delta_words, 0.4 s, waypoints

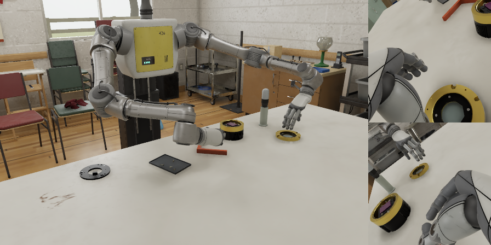R 109 484 1153, 3 43 90, 99 10 -8, 0, tips 18 40 123, 19 62 124, 7 47 80, -11 43 71. L 503 507 1341, -9 99 4, 64 3 77, 104, tips 8 20 127, 25 -122 129, 7 -122 129, -11 -124 125. Base. Camera 583, -1 35 94, 100 2 0

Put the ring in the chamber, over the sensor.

R right 0t500500500i500499500m500500500r500500500 L left 1 down 20 away 3 cw 3t500501500i500500500m500500500r500500499 B500500500
